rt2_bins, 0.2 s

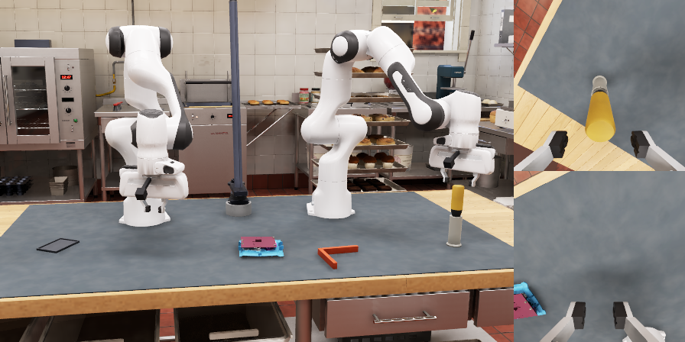R 500 -310 170, 0 0 -100, -34 -94 0, 30. L 477 655 218, 4 -4 -100, -78 -63 0, 70. Camera 2123 -259 612, -97 15 -20, 15 99 0

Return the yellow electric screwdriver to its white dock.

0 128 128 128 128 128 128 159 128 127 139 128 128 128 33
